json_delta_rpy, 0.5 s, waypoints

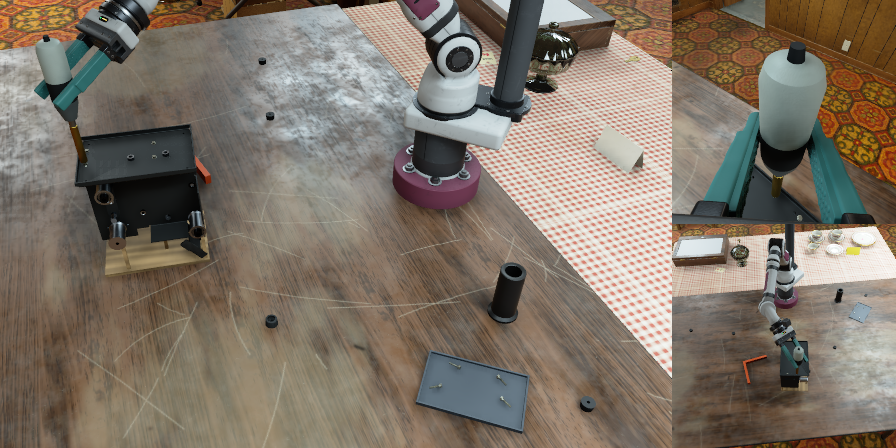R 455 -450 322, 86 -23 -47, -25 -97 1, 37. Camera 1024 250 795, -68 -31 -66, -42 91 1

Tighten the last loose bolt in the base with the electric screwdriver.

{"arm": {"position": {"x": -2.0, "y": -0.2, "z": -4.9}, "grip": 0.00}}
